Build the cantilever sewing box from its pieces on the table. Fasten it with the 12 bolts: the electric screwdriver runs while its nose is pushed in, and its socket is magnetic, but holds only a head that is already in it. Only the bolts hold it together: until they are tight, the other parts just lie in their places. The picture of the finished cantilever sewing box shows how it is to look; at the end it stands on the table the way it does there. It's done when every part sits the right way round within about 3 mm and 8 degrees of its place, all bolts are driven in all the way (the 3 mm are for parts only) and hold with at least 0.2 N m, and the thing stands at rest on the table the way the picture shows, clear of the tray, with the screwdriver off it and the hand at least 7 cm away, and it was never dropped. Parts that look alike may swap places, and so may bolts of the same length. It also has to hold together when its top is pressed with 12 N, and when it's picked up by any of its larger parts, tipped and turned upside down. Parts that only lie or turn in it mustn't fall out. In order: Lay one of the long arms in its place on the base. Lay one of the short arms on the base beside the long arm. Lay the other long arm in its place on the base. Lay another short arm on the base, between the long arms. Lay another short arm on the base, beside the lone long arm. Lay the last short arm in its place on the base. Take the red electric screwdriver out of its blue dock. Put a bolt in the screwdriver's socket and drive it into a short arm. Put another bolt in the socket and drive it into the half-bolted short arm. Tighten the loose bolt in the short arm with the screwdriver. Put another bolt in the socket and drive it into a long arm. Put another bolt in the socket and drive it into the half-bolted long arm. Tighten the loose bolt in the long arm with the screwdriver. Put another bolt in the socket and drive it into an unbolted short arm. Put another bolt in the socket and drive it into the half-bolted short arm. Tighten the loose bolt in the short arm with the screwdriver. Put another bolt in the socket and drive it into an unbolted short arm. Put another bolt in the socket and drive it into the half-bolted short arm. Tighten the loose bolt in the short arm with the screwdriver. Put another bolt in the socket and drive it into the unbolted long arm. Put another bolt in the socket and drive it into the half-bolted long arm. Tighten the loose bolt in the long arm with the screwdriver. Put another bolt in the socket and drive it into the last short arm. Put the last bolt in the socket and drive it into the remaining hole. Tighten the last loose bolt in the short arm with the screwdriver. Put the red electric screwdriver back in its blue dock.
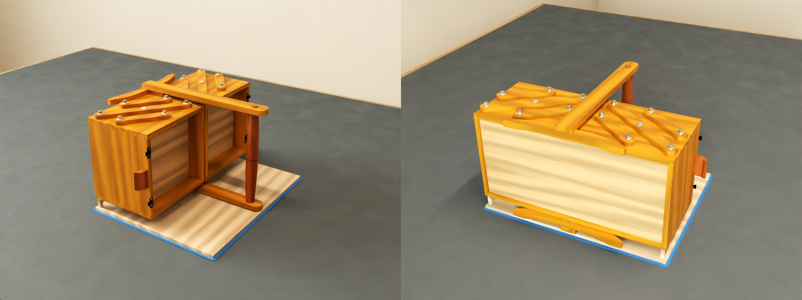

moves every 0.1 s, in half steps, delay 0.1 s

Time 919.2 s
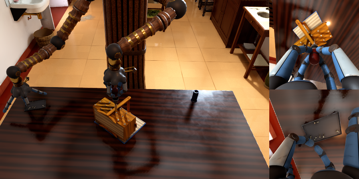C542 R309793540500600500563500423010t500485662i643500660m500515663r354500658e358721633 L474722493498600504587504452028t500523677i522500677m501476678r476500678e557618548

Lt497472482
Lt497472482
Lt497472482
Lt497472482
Lt497472482
Lt497472482
Lt497472482
Lt497472482
Lt497472482
Lt497472482
Lt497472481i466501476
Lt497472481
Lt497472482
Lt497472482
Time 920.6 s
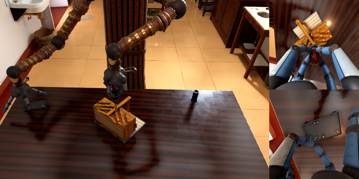C542 R309793540500600500563500423010t500485662i643500660m500515663r354500658e358721633 L474722493498600504587504452028t500523677i522500677m501476678r476500678e557618549

Lt497472482
Lt497472482
Lt497472481
Lt497472481
Lt497472481
Lt497472482
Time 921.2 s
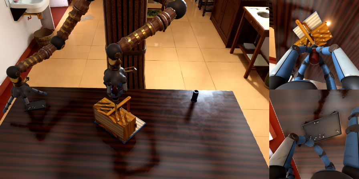C542 R309793540500600500563500423010t500485662i643500660m500515663r354500658e358721633 L474722493498600504587504452028t500523677i522500677m501476678r476500678e557618549

Lt497472482
L503496503t497472481
L503492503t497472481
Lt497472482
L503492503t497472482
Lt497472482
Lt497472481
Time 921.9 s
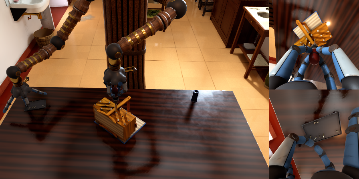C542 R309793540500600500563500423010t500485662i643500660m500515663r354500658e358721633 L475722493498600504587503452028t500523677i522500677m501476678r476500678e557618549

Lt497472481
Lt497471481
Lt497472482
Lt497472482
Lt497472481
